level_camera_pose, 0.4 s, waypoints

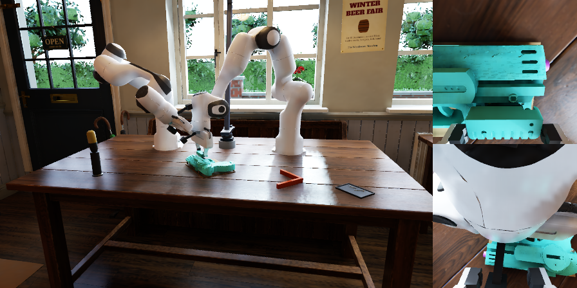R -147 292 1378, 60 70 39, 55 0 -84, 43. L -81 403 1420, -1 100 0, -43 -1 90, 69. Camera 474, -1 25 97, 100 2 0
R463573594560570539555500416043 L480601605499600500457499590069

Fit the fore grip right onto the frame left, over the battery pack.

L480602605499600499457501590059
